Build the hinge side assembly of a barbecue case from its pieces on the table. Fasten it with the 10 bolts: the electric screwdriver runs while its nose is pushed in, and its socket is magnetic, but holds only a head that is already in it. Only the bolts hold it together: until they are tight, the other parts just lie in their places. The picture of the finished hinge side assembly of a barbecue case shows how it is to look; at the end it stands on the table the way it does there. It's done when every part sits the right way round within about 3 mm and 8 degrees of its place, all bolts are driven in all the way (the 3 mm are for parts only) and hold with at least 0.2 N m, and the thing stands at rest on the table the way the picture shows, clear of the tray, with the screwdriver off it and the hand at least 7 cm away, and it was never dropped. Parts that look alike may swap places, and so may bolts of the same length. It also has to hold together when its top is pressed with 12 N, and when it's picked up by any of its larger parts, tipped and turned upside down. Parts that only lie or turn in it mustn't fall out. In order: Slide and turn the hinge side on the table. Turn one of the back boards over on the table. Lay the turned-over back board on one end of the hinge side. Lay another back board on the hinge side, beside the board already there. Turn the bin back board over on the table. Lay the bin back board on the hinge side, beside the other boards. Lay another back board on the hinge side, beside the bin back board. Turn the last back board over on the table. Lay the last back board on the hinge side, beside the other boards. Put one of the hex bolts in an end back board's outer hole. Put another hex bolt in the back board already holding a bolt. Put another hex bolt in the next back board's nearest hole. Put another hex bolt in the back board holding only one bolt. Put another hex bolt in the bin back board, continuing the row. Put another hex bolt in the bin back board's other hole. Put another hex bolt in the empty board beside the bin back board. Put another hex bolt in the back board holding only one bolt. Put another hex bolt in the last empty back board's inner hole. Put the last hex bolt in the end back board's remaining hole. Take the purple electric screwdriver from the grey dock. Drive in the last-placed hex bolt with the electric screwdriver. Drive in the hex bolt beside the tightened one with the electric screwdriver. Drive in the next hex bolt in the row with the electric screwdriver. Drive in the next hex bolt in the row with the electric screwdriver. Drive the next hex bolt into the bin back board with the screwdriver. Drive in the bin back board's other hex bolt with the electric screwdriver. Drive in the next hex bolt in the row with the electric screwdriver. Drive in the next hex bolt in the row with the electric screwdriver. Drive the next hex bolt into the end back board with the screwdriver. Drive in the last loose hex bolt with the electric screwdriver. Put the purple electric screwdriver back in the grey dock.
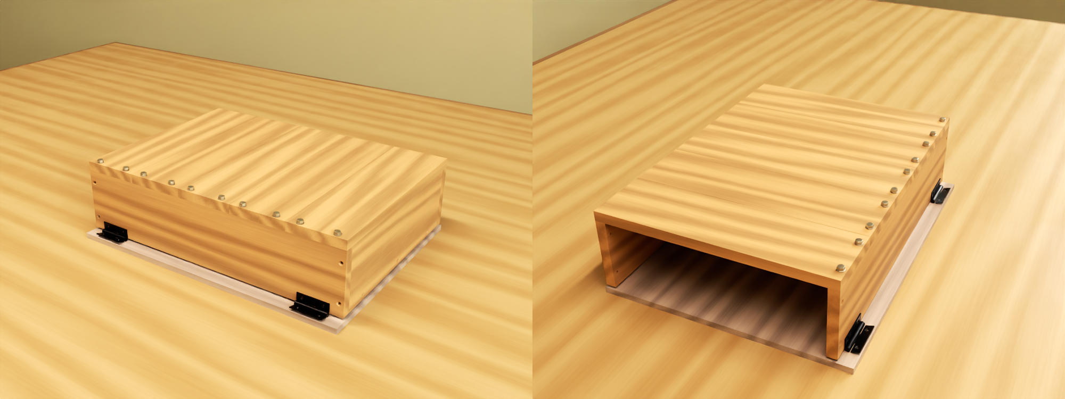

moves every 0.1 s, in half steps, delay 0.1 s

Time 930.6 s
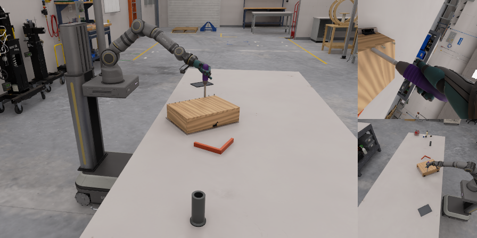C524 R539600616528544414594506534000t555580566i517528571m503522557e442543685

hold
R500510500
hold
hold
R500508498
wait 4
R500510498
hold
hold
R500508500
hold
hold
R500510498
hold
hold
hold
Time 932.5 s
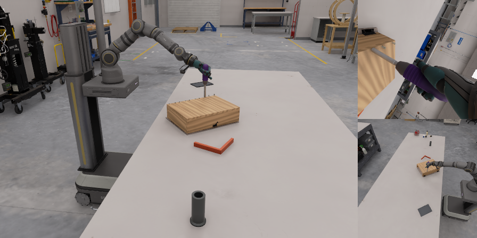C524 R539600616528544414594506533000t555580566i517528571m503522557e443543686

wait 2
Re507508510
hold
R500504500
R500498500
R500492498
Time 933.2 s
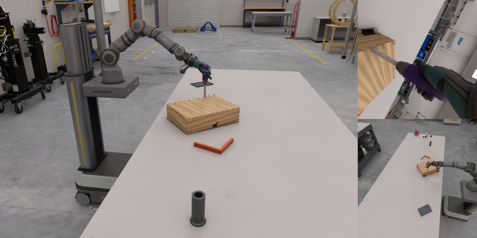C524 R539600616528544414594506533000t555580566i517528571m503522557e443544686

R500488498
hold
R500492500
hold
hold
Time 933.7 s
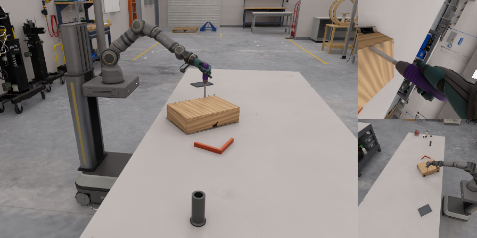C524 R539598616528543414594506533000t556580566i518528571m504522557e442543686

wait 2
R500498500
R508486505
R515474509
R525470514
R529478514500498498500
R523488512
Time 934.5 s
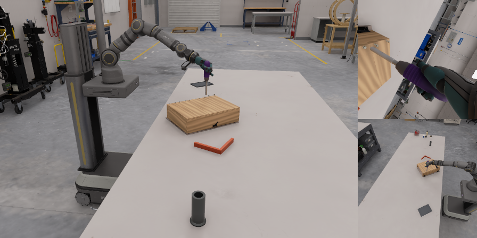C524 R541595617528543414594506533000t556580566i518528571m504522557e442543686

hold
hold
hold
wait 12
R498504500502500502500
R498512502
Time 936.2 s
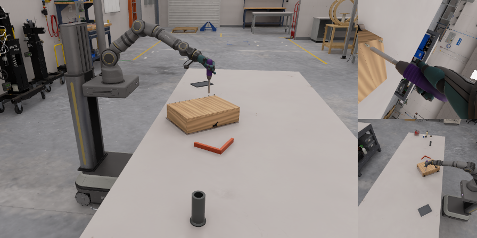C524 R545594619529543414594506534000t556580566i518528571m504522557e443544686

R498520502
R500526502
R498528500
R498528500
R500524500
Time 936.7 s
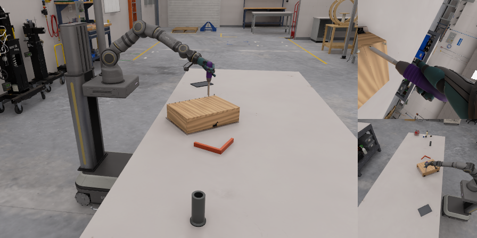C524 R544597619529543415594506534000t556580566i518528571m504522557e444545686

R500516500
R500514498
R502512500
R502508498
hold
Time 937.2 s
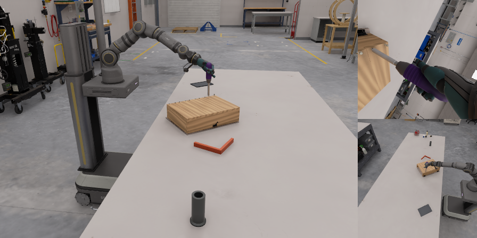C524 R544599619529544415594506534000t555581566i517528571m503522557e444545686

R500508500
hold
hold
hold
hold
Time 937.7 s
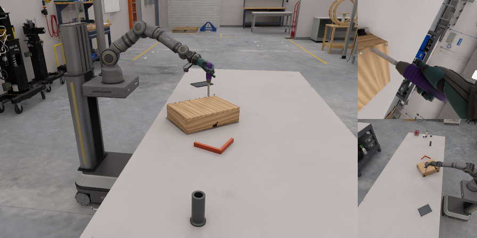C524 R544599619529544415594506534000t555580566i517528571m503522557e444545686

R502510500
hold
hold
hold
hold
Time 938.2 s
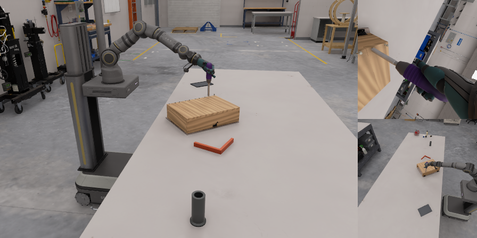C524 R544599619529544415594506534000t555580566i517528571m503522557e445546686

hold
hold
hold
R500510500
hold
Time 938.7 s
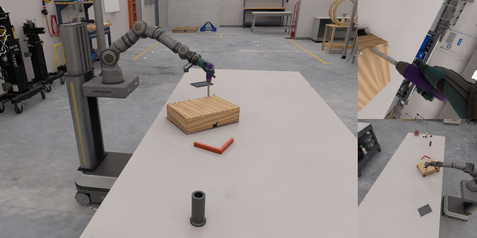C524 R544599619529544415594506534000t555580566i517528571m503522557e445546686

hold
hold
hold
hold
hold
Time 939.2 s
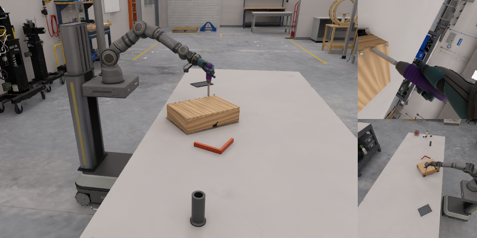C524 R544599619529544415594506534000t555580566i517528571m503522557e445546687

R500510498
hold
hold
hold
hold
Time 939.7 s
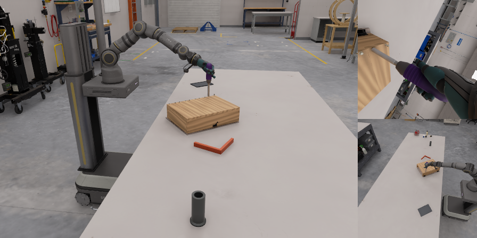C524 R544599619529544415594506534000t555580566i517528571m503522557e445546687

hold
hold
R500510500
hold
hold
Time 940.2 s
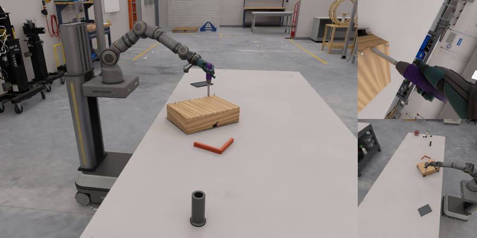C524 R544600619529544415594506534000t555580566i517528571m503522557e445546687

hold
hold
hold
hold
hold
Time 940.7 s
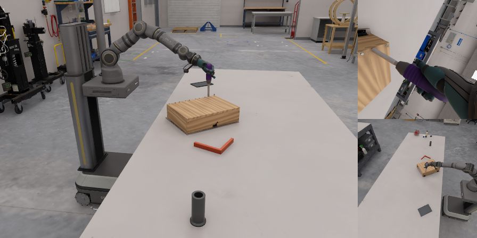C524 R544600619529544415594506534000t555580566i517528571m503522557e445546687

R500510498
hold
hold
R502508500
hold
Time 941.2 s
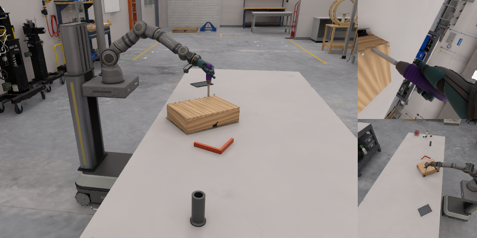C524 R544600619529544415594506534000t555580566i517528571m503522557e445546687

hold
hold
R500508498
hold
R500510500
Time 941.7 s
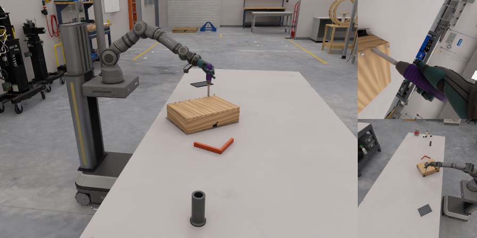C524 R544600619529544415594506535000t556580566i517528571m503522557e445546686

hold
hold
hold
hold
hold
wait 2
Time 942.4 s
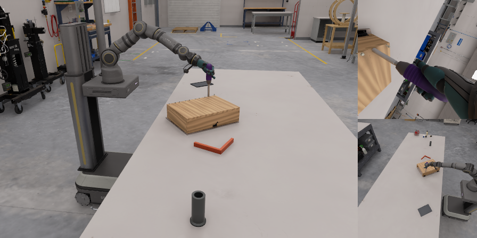C524 R544600619529544415594506534000t556580566i517528571m503522557e445546687

hold
hold
hold
hold
hold
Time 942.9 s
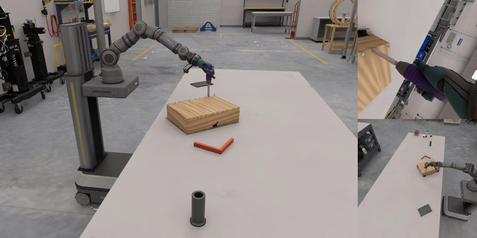C524 R544600619529544415594506534000t556580566i517528571m503522557e445546687

hold
hold
hold
hold
hold
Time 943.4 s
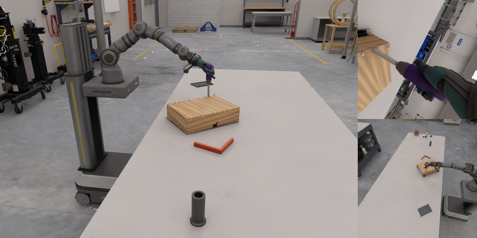C524 R544600619529544415594506534000t556580566i517528571m503522557e445546687

hold
hold
hold
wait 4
R500504498
R500498498
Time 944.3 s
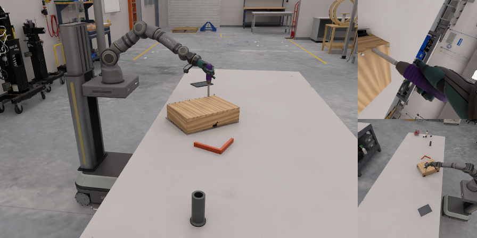C524 R544600619529544415594506534000t556580566i517528571m503522557e445546687

R500492498
R500488500
R500490500
Ri500499491
hold
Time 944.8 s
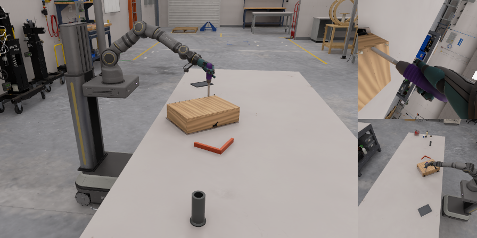C524 R544599619528543415594506534000t556580566i518528571m504522557e444546687

hold
R500498500
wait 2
R504490502
R512478505
R523472512500502500500
R533478516
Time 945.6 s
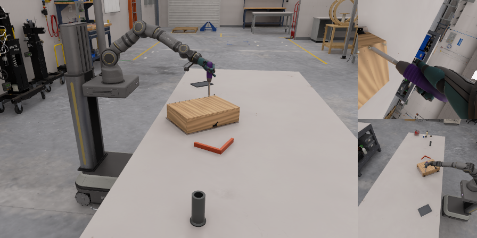C524 R545597619528543414594506534000t556580566i517528571m504522557e444545686

R537486518
R533490516
R521492511
hold
hold
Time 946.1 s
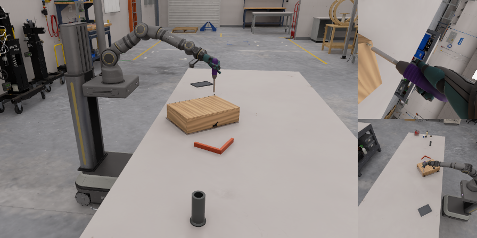C524 R552593623527543414594506533000t556580566i517528571m504522557e447549686

R500498500
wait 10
R500498500500500502500
hold
hold
R496506500
